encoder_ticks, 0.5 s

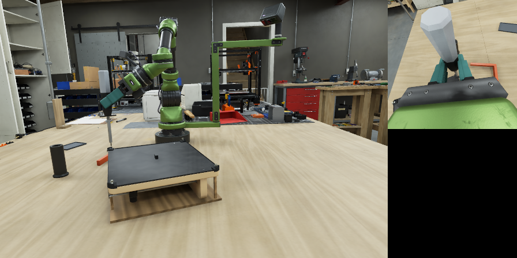R joints -16 14 -13 111 -83 81 -85, 387 -150 237, 9 -83 -55, -99 -10 0, 28. Camera 1141 149 301, -98 -4 -20, -3 100 -3
1863,2203,1900,3315,1108,2970,1083,28

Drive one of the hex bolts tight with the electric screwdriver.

1857,2184,1901,3337,1101,2977,1088,0
